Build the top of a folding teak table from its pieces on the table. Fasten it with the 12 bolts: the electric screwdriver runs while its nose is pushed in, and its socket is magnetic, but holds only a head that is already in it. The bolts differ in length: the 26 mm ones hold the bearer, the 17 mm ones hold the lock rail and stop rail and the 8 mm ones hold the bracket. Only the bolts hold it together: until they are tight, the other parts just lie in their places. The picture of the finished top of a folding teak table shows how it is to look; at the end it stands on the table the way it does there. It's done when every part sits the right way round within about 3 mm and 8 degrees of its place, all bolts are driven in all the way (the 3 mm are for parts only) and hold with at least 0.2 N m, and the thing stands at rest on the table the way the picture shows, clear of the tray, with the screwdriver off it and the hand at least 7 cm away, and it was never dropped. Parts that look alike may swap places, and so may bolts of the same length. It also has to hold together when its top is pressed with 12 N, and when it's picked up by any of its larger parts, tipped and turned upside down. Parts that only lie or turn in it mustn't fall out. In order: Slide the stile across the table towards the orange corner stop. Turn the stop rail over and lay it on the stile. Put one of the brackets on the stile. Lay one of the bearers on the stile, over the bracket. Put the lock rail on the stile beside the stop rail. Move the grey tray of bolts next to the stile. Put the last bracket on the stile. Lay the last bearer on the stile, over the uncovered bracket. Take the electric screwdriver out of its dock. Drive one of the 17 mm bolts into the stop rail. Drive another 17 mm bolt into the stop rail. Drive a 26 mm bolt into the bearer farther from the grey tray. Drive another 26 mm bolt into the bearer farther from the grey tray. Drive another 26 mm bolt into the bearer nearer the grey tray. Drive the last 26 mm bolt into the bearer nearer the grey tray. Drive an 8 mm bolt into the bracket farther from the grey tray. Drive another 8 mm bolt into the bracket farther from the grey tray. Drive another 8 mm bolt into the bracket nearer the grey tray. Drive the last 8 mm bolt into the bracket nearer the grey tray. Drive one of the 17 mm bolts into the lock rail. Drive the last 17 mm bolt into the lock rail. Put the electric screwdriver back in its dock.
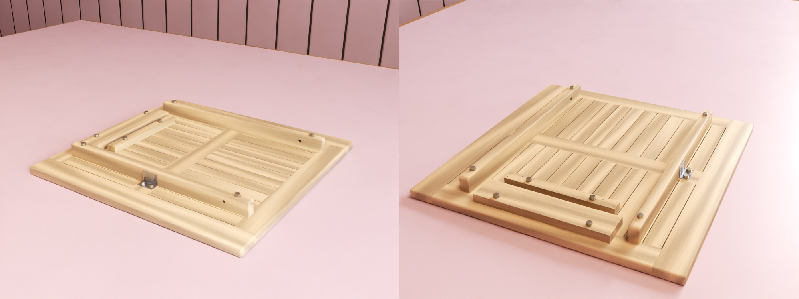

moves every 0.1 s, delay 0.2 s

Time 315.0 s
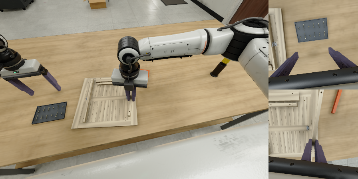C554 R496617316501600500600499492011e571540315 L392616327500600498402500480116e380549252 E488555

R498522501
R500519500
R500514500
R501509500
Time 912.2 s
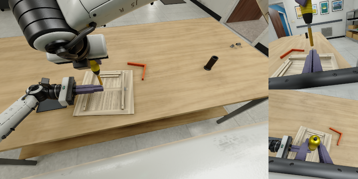C555 R464571330486578561598502520032e544499306 L465609327597513520521500402002e391582240 E488555

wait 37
R500500500
R500503500
R500506500
R500505500
R500503500
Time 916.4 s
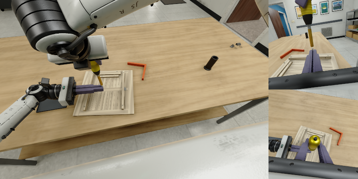C555 R464572330486578561598502520032e544500306 L465609327597513520521500402002e391582240 E488555

R501502499
hold
hold
R498499500
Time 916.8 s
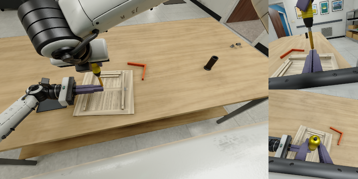C555 R464574330486578561598502520032e544501306 L465609327597513520521500402002e391582240 E488555

R498499502
R500499502
R502499501
R503500500
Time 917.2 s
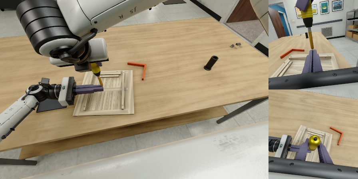C555 R464574330487578561598501520032e543501306 L465609328597513521521500402002e391582240 E488555

R502500499
R500500499
hold
R499500500501496499500e502497499
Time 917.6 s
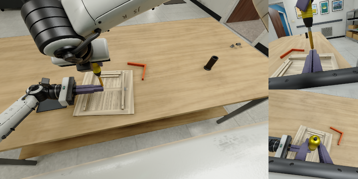C555 R464574330486578561598502520032e544501306 L465609327597513520521500402002e391582240 E488555

R498500500501485499500
R498499500500476500500
R498499500500473500500
R498499499501472500500
